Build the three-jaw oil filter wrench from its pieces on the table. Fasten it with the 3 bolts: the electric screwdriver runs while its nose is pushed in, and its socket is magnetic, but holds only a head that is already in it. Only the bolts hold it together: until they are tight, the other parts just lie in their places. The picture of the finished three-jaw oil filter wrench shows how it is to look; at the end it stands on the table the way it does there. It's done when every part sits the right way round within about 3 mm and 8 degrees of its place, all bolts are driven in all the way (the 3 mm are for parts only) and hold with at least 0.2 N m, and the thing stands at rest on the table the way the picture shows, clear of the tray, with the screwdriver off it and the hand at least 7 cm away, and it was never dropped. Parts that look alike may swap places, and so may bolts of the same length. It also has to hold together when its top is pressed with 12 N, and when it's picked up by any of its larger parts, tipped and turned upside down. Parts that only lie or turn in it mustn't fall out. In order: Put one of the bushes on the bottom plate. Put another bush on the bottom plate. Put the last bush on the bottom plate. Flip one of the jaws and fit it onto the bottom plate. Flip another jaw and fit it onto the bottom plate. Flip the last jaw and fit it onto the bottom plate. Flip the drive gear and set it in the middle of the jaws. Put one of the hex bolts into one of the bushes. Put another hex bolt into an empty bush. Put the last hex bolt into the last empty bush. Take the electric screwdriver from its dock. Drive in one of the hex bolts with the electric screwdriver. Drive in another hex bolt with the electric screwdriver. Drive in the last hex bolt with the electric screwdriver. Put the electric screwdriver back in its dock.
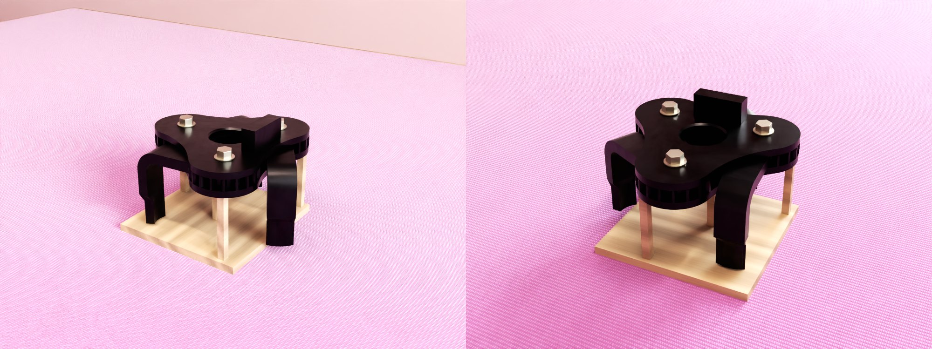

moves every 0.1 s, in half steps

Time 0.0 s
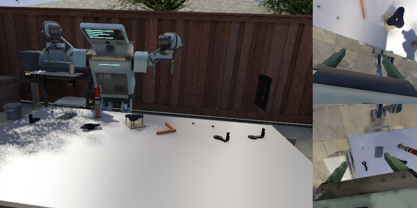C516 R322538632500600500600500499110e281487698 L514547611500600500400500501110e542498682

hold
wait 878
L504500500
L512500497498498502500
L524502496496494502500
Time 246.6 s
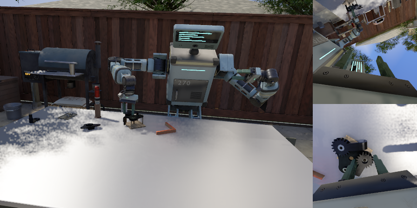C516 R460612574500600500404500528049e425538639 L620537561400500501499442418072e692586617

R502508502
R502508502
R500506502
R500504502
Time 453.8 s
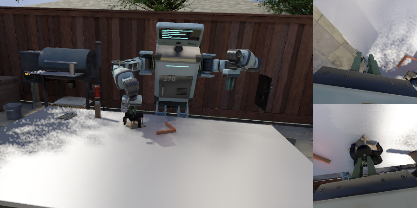C516 R469605557502590544400501501013e438541602 L622565582500600500414500450021e679527632

R500504500
R500506500
R500506500
R500506500
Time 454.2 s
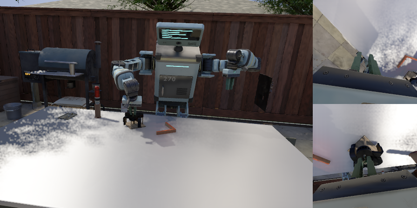C516 R469606557502590544400501501013e438542602 L622565582500600500414500450021e679527632

R500504500
R500504500
R500504500
R500506500
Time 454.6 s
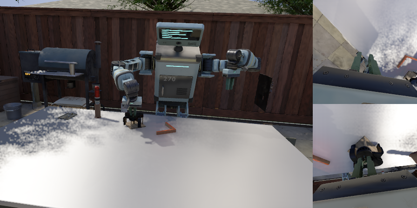C516 R469607557502590544400501501013e438542602 L622565582500600500414500450021e679527632

R500508500
R500510500
R500510500
R500508500
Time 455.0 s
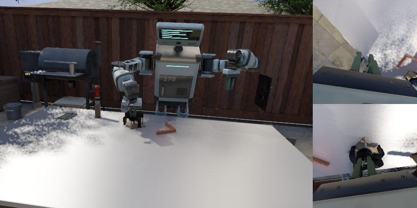C516 R469609558501590544400501501013e438543602 L622565582500600500414500450021e679527632

hold
hold
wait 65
R500500500500500500514
R500500500500500500506
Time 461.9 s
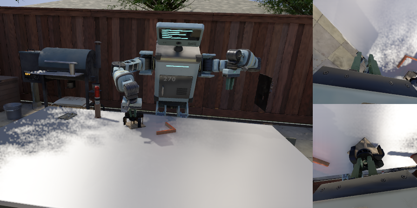C516 R469609558501590544400501501023e438543602 L622565582500600500414500450021e679527632

hold
hold
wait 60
R500492498
R498480498
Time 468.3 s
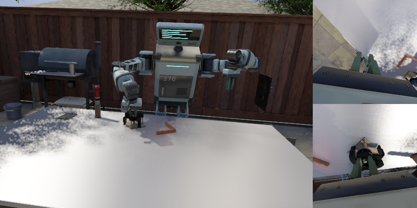C516 R469609557501590544400501501019e438543602 L622565582500600500414500450021e679527632

R488464497
R474452500498500502500
R449452509493508509500
R423456517488518517500
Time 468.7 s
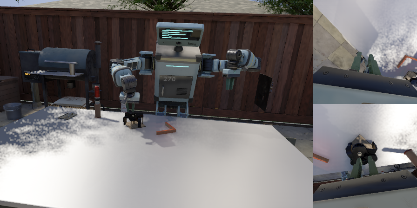C516 R463600558500591542400498503019e433538605 L622565582500600500414500450021e679527632

R410464523484524522500
R404470525484524522500
R402474527484524520500
R402476529484524518500
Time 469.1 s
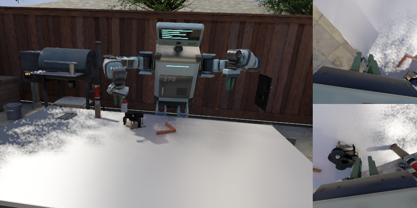C516 R443593563492595531404485522019e419533617 L622565582500600500414500450021e679527632

R402482529482522518500
R402488527482522518500e452488567
R402494527481524516500
R400500528481524514500
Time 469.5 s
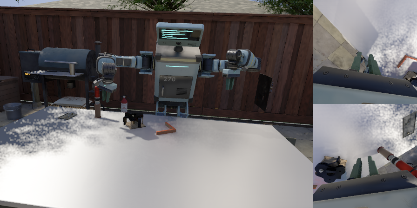C516 R421590569484597520412477541019e408531632 L622565582500600500414500450021e679527632

R398508530479524514500
R398516530479524514505
R400520530479522512500
R402524527479522512504
